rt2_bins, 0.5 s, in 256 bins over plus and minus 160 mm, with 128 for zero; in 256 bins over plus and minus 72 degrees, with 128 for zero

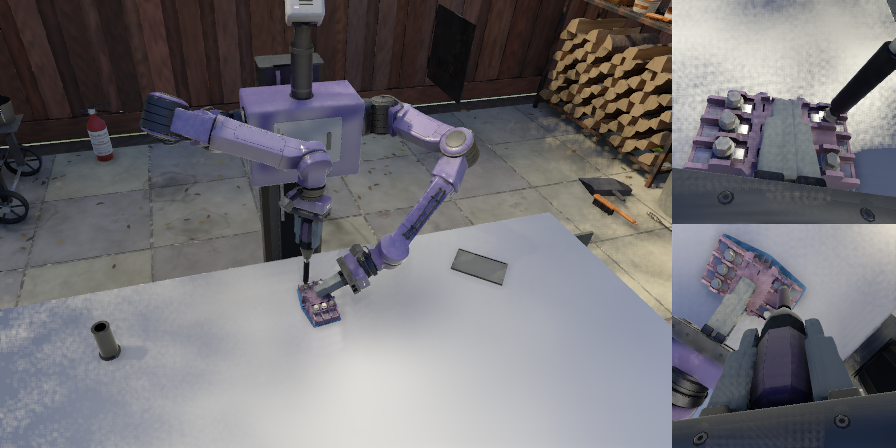R 433 -78 178, 14 -8 -99, -68 -74 -4, 34. L 493 -60 50, 4 -91 -41, -100 -5 0, 0. Base. Camera 1320 -309 958, -74 25 -62, 29 96 4

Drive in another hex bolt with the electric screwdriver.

0 128 128 125 128 128 128 255 128 128 128 128 128 128 255 128 128 128
